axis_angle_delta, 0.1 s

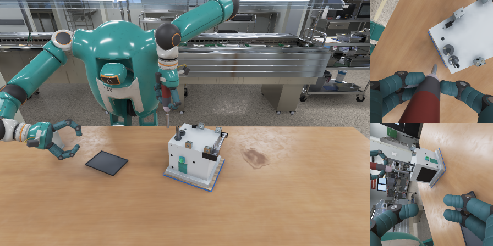R 501 -36 176, -19 91 -36, 38 -27 -89, 34, tips 0 -26 130, 12 25 131, -12 25 131. L 416 261 271, -12 -5 -99, 81 57 -13, 21, tips 0 19 129, 12 -17 130, -12 -21 130. Base. Camera 1057 323 607, -84 0 -54, 0 100 0

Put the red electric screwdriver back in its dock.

right position: -1.0 -4.9 0.5; rotation: -0.78 0.55 -0.29 10.4; gripper: 3.3; thumb: 0.0 0.0 0.0; index: 0.0 0.0 0.0; middle: 0.0 0.0 0.0
left position: -1.0 -4.9 -0.4; rotation: 0.01 -0.02 1.00 2.8; gripper: 0.5; thumb: 0.0 -1.1 -0.7; index: 0.0 1.0 -0.5; middle: 0.0 1.1 -0.6
base: 0.0 0.0 0.0
